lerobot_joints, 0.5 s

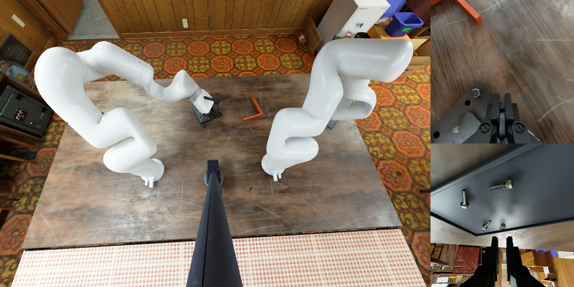R joints -4 31 -55 143 -33 -19 62, 349 -748 46, 16 -55 -82, 96 28 0, 11. L joints -29 36 65 137 17 23 -101, 370 -16 58, -26 -57 -78, -91 42 0, 6. Camera -104 -3 782, 36 -2 -93, -5 -100 0
{"right_j1.pos": -3.6, "right_j2.pos": 31.4, "right_j3.pos": -54.7, "right_j4.pos": 143.1, "right_j5.pos": -33.0, "right_j6.pos": -18.6, "right_j7.pos": 61.6, "right_grip.pos": 12, "left_j1.pos": -29.4, "left_j2.pos": 35.6, "left_j3.pos": 64.8, "left_j4.pos": 137.3, "left_j5.pos": 17.3, "left_j6.pos": 23.0, "left_j7.pos": -101.0, "left_grip.pos": 7}

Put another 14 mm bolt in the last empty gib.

{"right_j1.pos": -4.3, "right_j2.pos": 33.6, "right_j3.pos": -53.7, "right_j4.pos": 142.7, "right_j5.pos": -32.2, "right_j6.pos": -20.2, "right_j7.pos": 62.0, "right_grip.pos": 10, "left_j1.pos": -29.3, "left_j2.pos": 35.8, "left_j3.pos": 64.5, "left_j4.pos": 137.4, "left_j5.pos": 17.1, "left_j6.pos": 22.8, "left_j7.pos": -101.2, "left_grip.pos": 0}
